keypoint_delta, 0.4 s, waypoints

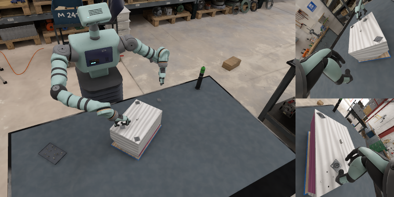R -103 967 768, -1 100 0, 97 1 23, 20, tips 14 17 90, 14 62 91, 6 36 62. L 134 880 1082, 0 100 0, -10 0 99, 12, tips 14 -22 91, 15 -57 92, 5 -36 62. Base. Camera 1151, 4 69 72, 100 -5 0

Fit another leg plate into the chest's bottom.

R498505502507500503498499499t500502500i500495500m499501501 L500500500501500495500500504t500499500i499499500m500500500
